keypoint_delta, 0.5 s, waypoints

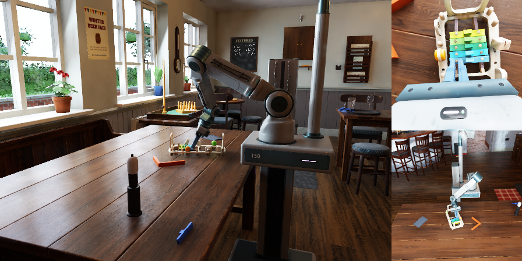R -12 394 1571, -45 89 2, 5 0 100, 6. Base. Camera 444, 0 19 98, 100 0 0

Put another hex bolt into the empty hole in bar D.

R500498499501500505500500496 B500500500
